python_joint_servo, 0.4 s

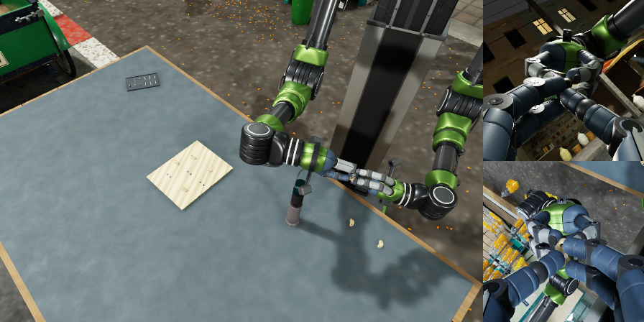R joints 0 29 78 92 -99 135, 556 -14 351, -43 70 -57, -25 -70 -67, 0, tips 0 -8 144, 12 8 145, -12 8 146. L joints -1 1 86 92 -80 -64, 544 10 331, 43 -70 57, -27 -71 -65, 0, tips 0 6 145, 12 -7 147, -12 -6 147. Torso joints 699. Base. Camera 1097 -28 992, -56 -28 -78, -44 90 0
right.servo_j([-0.003, 0.499, 1.367, 1.607, -1.733, 2.364])
right.gripper.move(0.000)
right.move_thumb(0.000, -0.008, 0.144)
right.move_index(0.012, 0.008, 0.145)
right.move_middle(-0.012, 0.008, 0.146)
left.servo_j([-0.013, 0.016, 1.504, 1.601, -1.399, -1.112])
left.gripper.move(0.000)
left.move_thumb(0.000, 0.006, 0.145)
left.move_index(0.012, -0.007, 0.147)
left.move_middle(-0.012, -0.006, 0.147)
torso.move(0.699)
base.move(0.000, 0.000, 0.000)

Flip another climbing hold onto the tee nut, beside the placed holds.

right.servo_j([-0.004, 0.498, 1.368, 1.607, -1.732, 2.363])
right.gripper.move(0.017)
right.move_thumb(0.000, -0.019, 0.146)
right.move_index(0.012, 0.018, 0.146)
right.move_middle(-0.012, 0.017, 0.147)
left.servo_j([-0.015, 0.017, 1.504, 1.601, -1.397, -1.112])
left.move_thumb(0.000, -0.002, 0.142)
left.move_index(0.012, -0.001, 0.143)
left.move_middle(-0.012, 0.001, 0.144)
